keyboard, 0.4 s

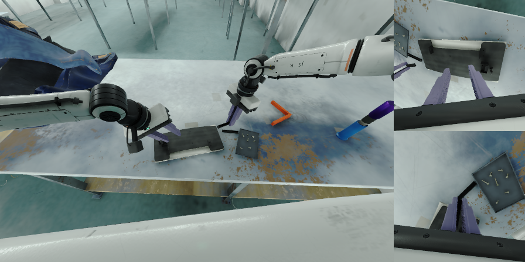R 158 470 395, -12 99 -3, 48 3 -88, 10. L -96 417 282, 32 90 30, -88 40 -26, 44. Base. Head -6 54. Camera 539, 0 81 59, 100 0 0

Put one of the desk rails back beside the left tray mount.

R> a53 r10 s32 k14 e22 j6 x10 L> d21 r16 w17 i11 q5 l15
